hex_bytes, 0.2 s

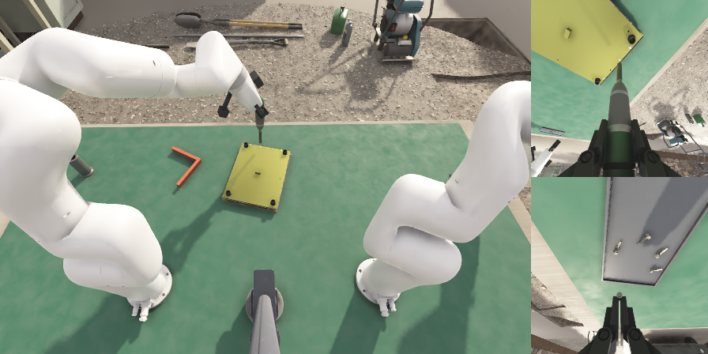R 743 725 500, 3 93 37, -100 0 7, 2. L -20 578 642, 41 89 19, -43 0 90, 29. Camera 795, 0 84 55, 100 0 0

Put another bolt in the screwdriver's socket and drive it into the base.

7FD8087F37F58007E6FFF7F28027E9800800800FF1
